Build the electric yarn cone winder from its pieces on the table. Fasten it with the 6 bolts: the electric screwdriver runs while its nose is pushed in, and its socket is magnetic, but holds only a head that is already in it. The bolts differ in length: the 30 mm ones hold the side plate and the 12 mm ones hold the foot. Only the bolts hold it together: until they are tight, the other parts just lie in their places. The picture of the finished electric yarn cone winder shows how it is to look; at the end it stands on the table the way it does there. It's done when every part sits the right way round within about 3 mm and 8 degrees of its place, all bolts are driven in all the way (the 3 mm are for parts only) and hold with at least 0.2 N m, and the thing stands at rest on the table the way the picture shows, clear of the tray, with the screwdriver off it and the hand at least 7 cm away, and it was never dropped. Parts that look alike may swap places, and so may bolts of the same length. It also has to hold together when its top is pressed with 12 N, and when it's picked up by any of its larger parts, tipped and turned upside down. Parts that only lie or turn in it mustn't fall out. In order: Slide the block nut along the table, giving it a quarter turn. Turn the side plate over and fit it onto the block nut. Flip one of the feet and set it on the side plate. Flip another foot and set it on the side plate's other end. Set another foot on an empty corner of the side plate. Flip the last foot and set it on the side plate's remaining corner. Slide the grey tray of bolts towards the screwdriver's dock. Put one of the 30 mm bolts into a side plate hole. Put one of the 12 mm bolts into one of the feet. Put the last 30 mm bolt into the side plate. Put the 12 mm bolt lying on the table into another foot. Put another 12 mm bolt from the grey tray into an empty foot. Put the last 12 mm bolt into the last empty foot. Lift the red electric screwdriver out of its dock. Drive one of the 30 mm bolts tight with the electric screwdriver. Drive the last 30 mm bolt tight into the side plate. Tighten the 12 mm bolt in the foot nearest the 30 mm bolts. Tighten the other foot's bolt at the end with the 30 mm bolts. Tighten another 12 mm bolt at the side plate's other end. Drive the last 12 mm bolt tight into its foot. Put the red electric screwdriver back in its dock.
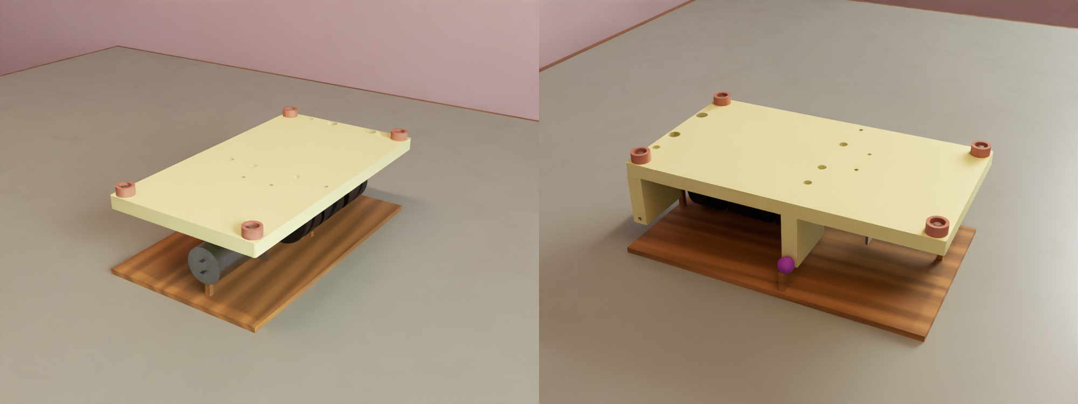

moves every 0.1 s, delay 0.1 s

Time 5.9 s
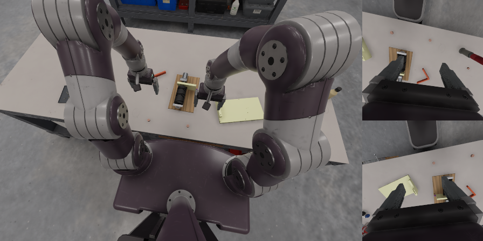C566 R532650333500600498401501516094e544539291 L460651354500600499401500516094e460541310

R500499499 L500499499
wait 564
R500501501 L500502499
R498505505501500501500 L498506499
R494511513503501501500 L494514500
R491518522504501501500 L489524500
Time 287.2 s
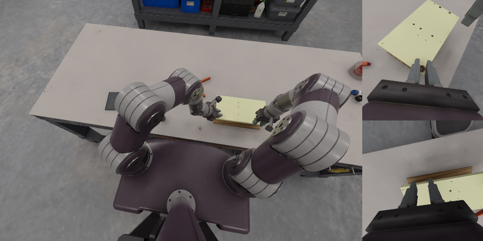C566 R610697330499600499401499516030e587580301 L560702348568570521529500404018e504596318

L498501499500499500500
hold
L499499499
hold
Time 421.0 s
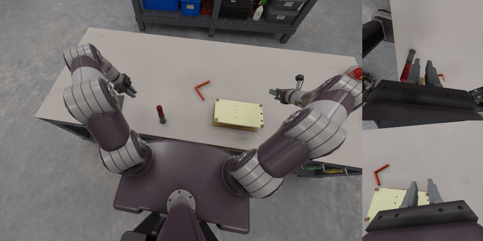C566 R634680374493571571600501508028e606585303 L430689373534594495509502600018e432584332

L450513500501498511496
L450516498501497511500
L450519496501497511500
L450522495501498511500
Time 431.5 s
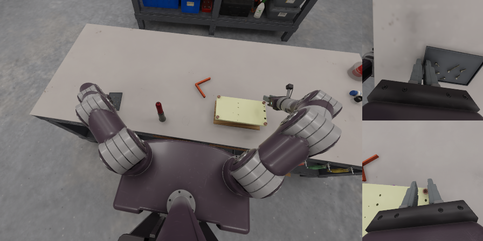C566 R634697374493571571600501508028e606602303 L381732370501600499501501600010e413630329

hold
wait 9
L501499499
L502498497500501500500
L505497495500503500500
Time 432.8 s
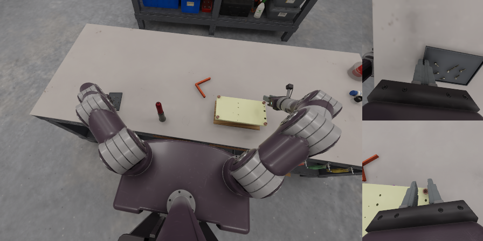C566 R635697374493571571600501508028e607602303 L381732370501600499501501600003e414630329

L511497489500507500500
L517497483499511500500
L521497480499513500500
L522497479499514499500
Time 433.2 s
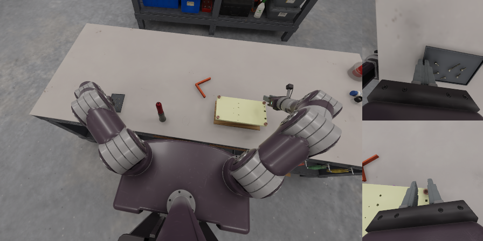C566 R635697374493571571600501508028e607602303 L385732365500600500509500600003e415624328

L521497479499513499500
L520497480499513499500
L520498481499512499500
L520498480499513499500
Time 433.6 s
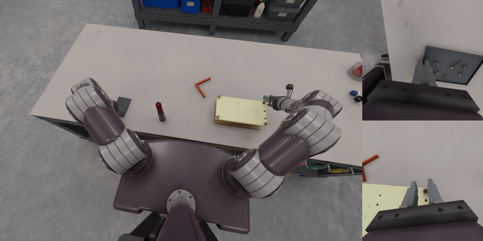C566 R635697374493571571600501508028e607602303 L393732358500600499525500597003e416617327

L520497480500514499500
L521498480499514499500
L520498480499514499500
L519499480499512499500
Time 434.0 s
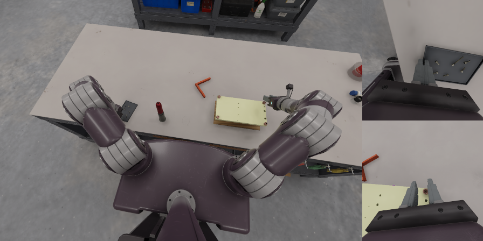C566 R635697374493571571600501508028e607602303 L401732351500600500540500592002e419612326

L515500483499510499500
L510502487499507499500
L503502495
L499500500500500500500
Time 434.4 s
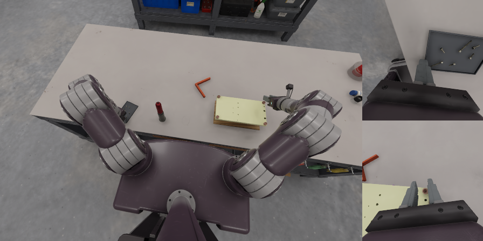C566 R634697374493570571600501508028e606602304 L405732346500600500550500586000e420609325

hold
hold
hold
hold
hold
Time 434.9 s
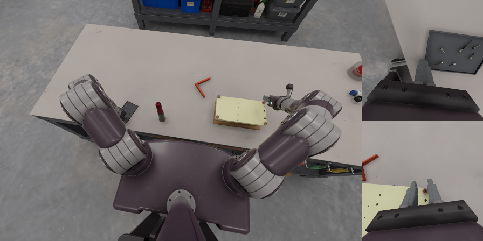C566 R634697374493570571600501508028e606602304 L405731346501600500550500587000e420609325

hold
hold
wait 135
L500499499500500500514
L500493499500500500506
